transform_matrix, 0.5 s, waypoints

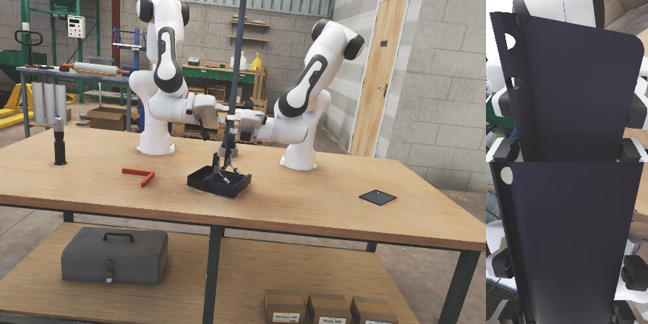R 468 -8 293, 6 100 3, -80 6 -60, 73. L 490 7 264, 5 -100 4, -80 -6 -60, 80. Camera 1781 46 527, -95 2 -30, -1 99 10
right matrix: 0.603 -0.796 0.058 0.468 -0.010 0.065 0.998 -0.008 -0.798 -0.602 0.031 0.293; gripper: 0.073
left matrix: -0.605 -0.795 0.046 0.490 0.007 -0.062 -0.998 0.007 0.796 -0.603 0.043 0.264; gripper: 0.080

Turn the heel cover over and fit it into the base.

right matrix: 0.604 -0.795 0.057 0.467 -0.009 0.065 0.998 -0.007 -0.797 -0.603 0.032 0.294; gripper: 0.065
left matrix: -0.604 -0.795 0.046 0.490 0.006 -0.063 -0.998 0.007 0.797 -0.603 0.042 0.264; gripper: 0.065
